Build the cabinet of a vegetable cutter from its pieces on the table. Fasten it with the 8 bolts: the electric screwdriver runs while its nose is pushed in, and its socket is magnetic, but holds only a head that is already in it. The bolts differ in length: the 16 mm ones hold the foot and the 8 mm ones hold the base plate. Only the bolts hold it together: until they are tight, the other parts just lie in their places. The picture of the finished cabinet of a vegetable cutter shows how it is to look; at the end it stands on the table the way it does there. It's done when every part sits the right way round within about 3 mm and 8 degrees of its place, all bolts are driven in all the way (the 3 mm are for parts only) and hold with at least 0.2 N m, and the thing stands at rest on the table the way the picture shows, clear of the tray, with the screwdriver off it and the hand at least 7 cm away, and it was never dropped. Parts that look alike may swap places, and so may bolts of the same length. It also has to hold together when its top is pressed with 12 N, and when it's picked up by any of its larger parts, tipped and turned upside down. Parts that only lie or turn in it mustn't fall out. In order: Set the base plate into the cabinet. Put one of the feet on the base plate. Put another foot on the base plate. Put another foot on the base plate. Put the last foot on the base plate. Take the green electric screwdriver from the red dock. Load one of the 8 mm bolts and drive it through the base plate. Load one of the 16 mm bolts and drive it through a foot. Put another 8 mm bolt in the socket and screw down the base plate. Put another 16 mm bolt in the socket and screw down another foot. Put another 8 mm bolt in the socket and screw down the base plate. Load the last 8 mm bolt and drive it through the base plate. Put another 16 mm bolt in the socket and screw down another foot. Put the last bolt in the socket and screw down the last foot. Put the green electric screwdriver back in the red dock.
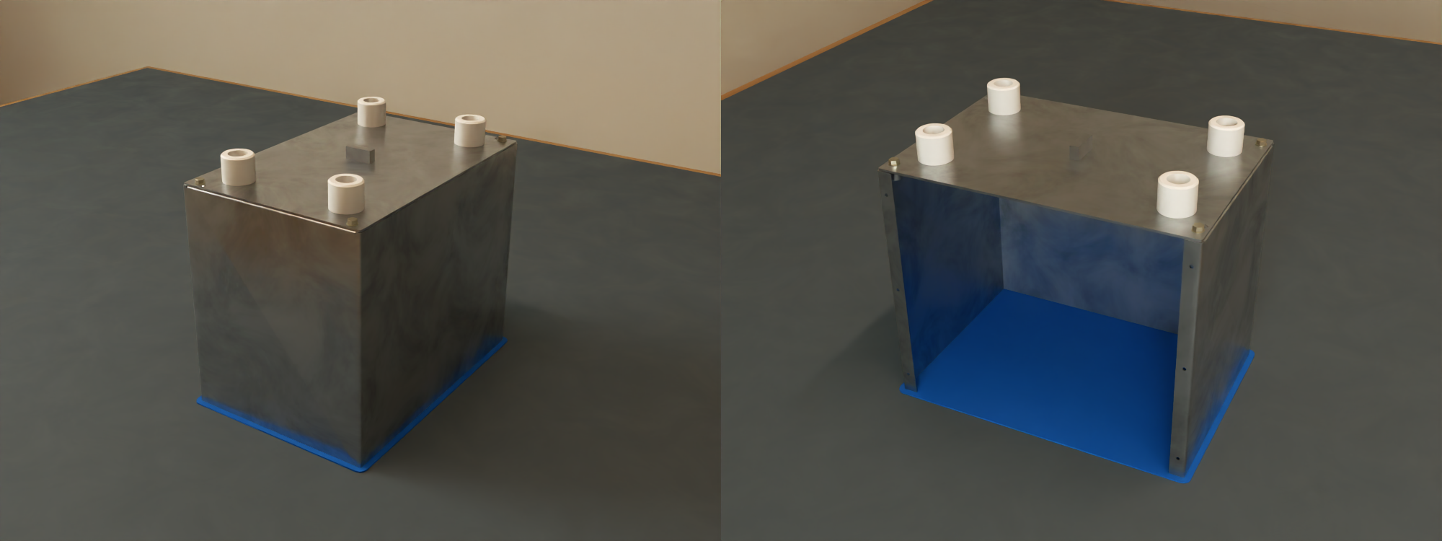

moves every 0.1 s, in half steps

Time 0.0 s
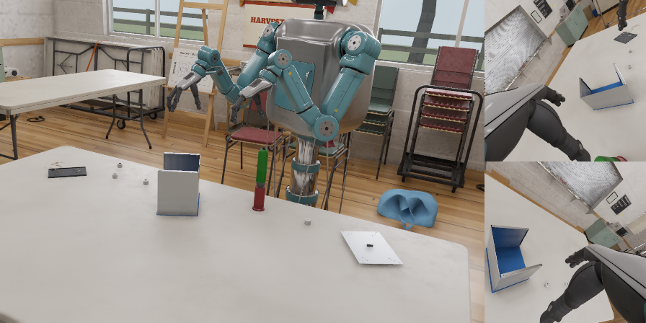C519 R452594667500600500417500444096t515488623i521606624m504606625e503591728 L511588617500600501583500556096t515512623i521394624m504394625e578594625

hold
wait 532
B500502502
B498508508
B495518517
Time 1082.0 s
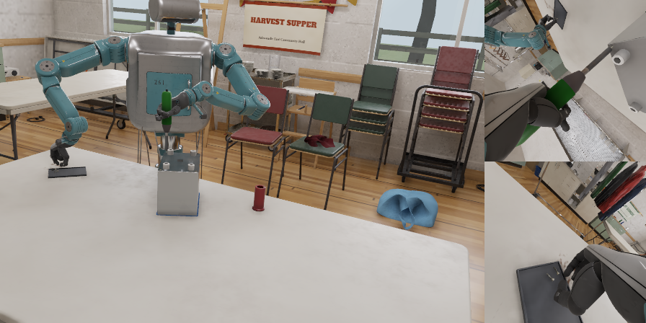C519 R321669682501600500417500557003t518534607i518560608m507544574e306576708 L438595629492518402598484489000t518438617i522432624m505462619e522597712

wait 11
Lm500504498
hold
hold
hold
hold
hold
hold
hold
L500496500
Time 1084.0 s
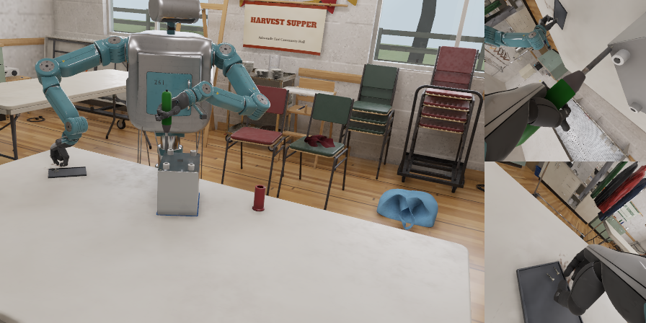C519 R321669682501600500418500557003t518534607i518560608m507544574e306576708 L438595629492518402598484489000t518437617i522432624m505462620e522597712

hold
L500500500
hold
hold
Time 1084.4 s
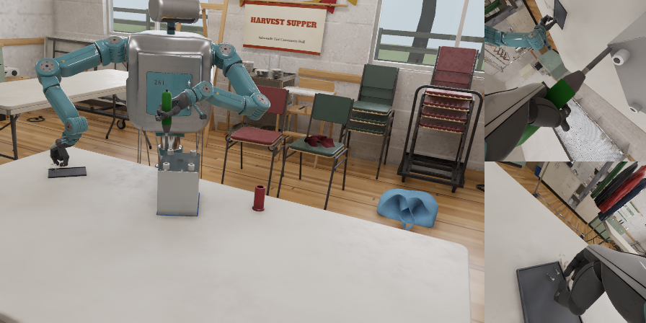C519 R321669682501600500418500557003t518534607i518560608m507544574e306576708 L438595629492518402598484489000t518437617i522432624m505462620e522597712

L500500500
L502500502
hold
L500498504
L496500502
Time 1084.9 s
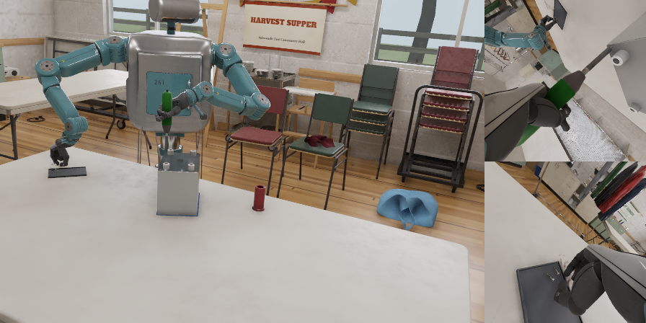C519 R321669682501600500418500557003t518534607i518560608m507544574e306576708 L438595630492518402598485489000t518437617i522432624m505462620e523597712

L496500500
L498500498
L500498498
L502498498
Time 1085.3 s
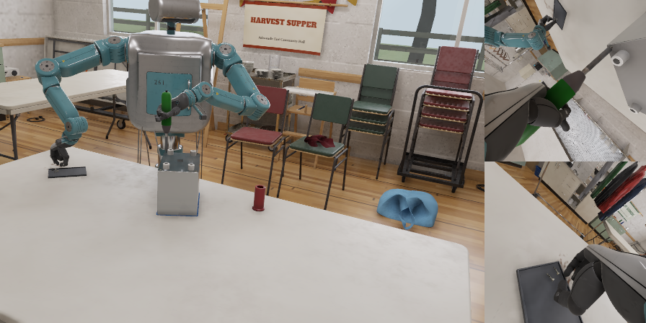C519 R321669682501600500418500557003t518534607i518560608m507544574e306576708 L438595629492518402598484489000t518437617i522432624m505462620e522598712

hold
L504500502
L502500504
L500498504
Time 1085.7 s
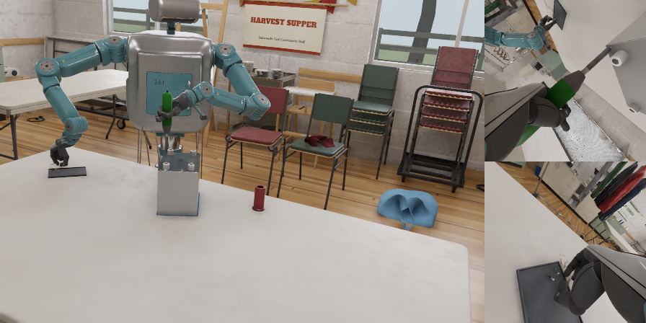C519 R321669682501600500418500557003t518534607i518560608m507544574e306576708 L438596629492518402598485489000t518437617i522432624m505462620e523598712

L496498504
L496500502
L496500498
L498500496
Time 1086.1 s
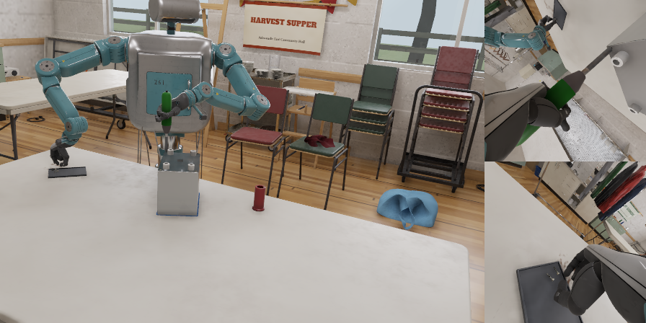C519 R321669682501600500418500557003t518534607i518560608m507544574e306576708 L438596630492518402598484489000t518438617i522432624m505462620e522598712

L500498496
L502498498
L504498500
L502498502
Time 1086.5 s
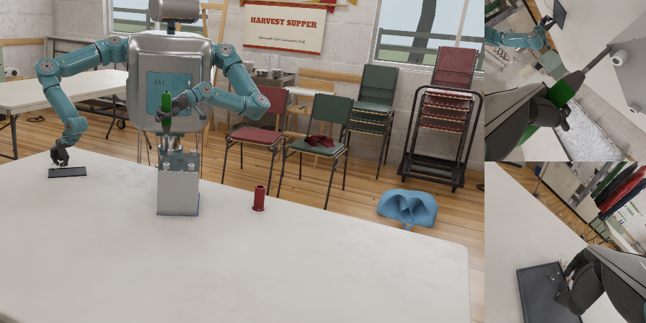C519 R321669682501600500418500557003t518534607i518560608m507544574e306576708 L438596629492518402598484489000t518437617i522432624m505462620e522597712

hold
L500498502
hold
hold
Le519470486
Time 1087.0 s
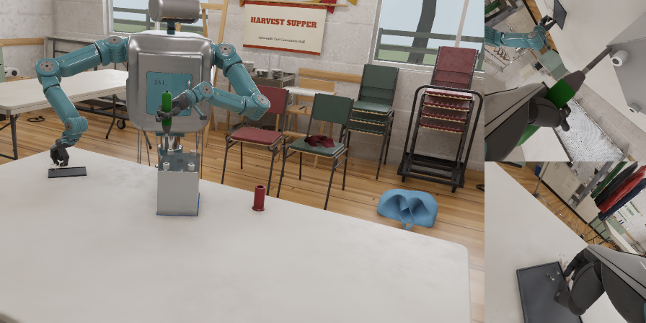C519 R321669682501600500418500557003t518534607i518560608m507544574e306576708 L438596629492518402598485489000t518437617i522432624m505462620e523598712

hold
hold
Lm501505497
hold
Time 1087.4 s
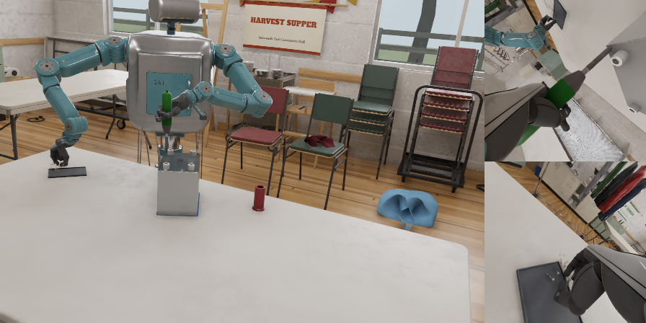C519 R321669682501600500418500557003t518534607i518560608m507544574e306576708 L438596629492518402598485489000t518437617i522432624m505462620e525594710

hold
Lt505484490m500504498
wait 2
L500502500
L500504500
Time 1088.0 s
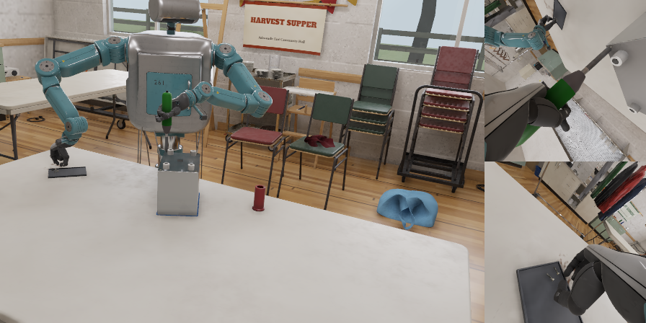C519 R321669682501600500418500557003t518534607i518560608m507544574e306576708 L438596629492518402598485489000t519438617i522432624m505462620e525594710

L500508500
hold
L500508500
L500508500
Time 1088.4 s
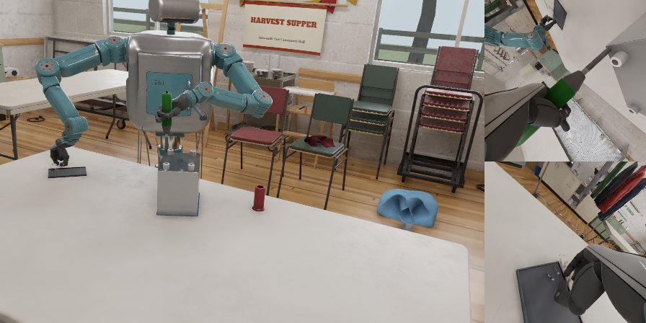C519 R321669682501600500418500557003t518534607i518560608m507544574e306576708 L438596629492518402598485489000t518438617i522432624m505462620e525594710

Lm501505497
hold
hold
L502508500m500504498
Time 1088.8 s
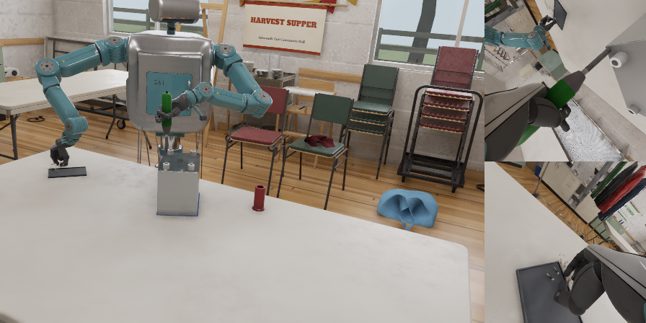C519 R321669682501600500418500557003t518534607i518560608m507544574e306576708 L438597629492519402598485489000t518438617i522432624m505462620e525594710

hold
hold
L500508500m501505497
hold
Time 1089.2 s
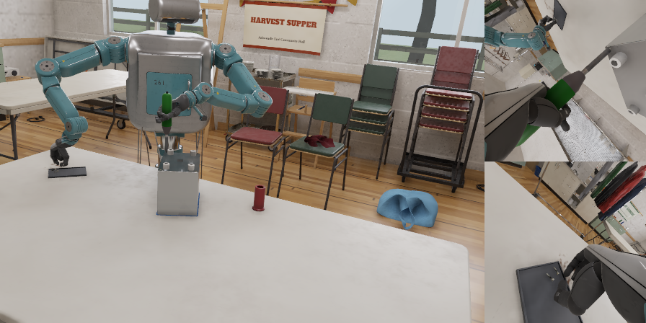C519 R321669682501600500418500557003t518534607i518560608m507544574e306576708 L438597629492519402598485489000t518438617i522432624m505462620e525594710

hold
hold
L500508500m500504498
hold
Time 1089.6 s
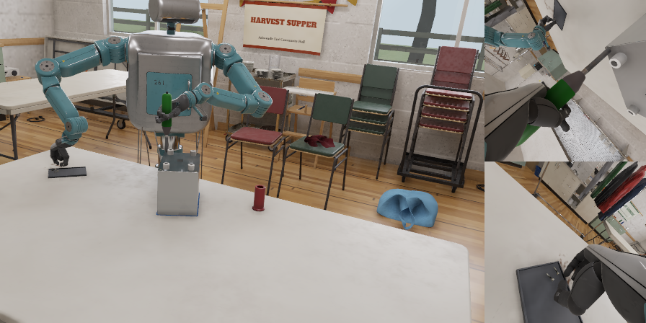C519 R321669682501600500418500557003t518534607i518560608m507544574e306576708 L438597629492519402598485489000t518438617i522432624m505462620e525594710

hold
Lm501505496
hold
L502508500
